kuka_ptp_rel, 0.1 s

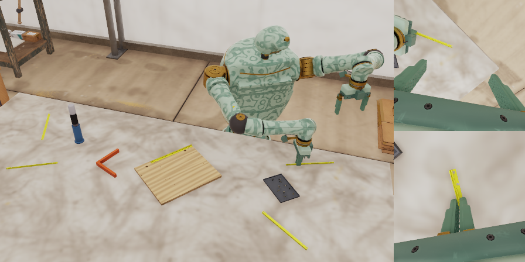R joints 95 -2 -87 78 -138 110 142, 510 73 15, 0 -1 -100, -99 15 0, 4. L joints 140 50 -97 99 163 -133 100, 506 268 285, 1 1 -100, 0 100 1, 110. Torso joints 172. Base. Camera 1709 -680 1240, -77 17 -61, 22 98 0

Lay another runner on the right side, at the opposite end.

R: PTP_REL {A1 0.01, A2 0.06, A3 0.00, A4 0.13, A5 0.00, A6 0.03, A7 0.05}
R: GRIP(0.8)
